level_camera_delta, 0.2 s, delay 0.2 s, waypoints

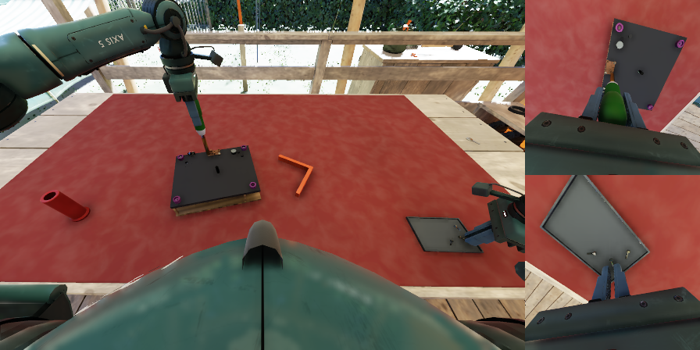R 544 450 165, 0 100 0, 55 0 84, 8. L -185 273 443, 1 100 -1, 21 -1 -98, 34. Base. Head 0 50. Camera 475, 0 77 64, 100 0 0

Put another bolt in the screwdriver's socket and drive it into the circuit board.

R498510502500500499501 L501499500500500500466 B500499500 E500500
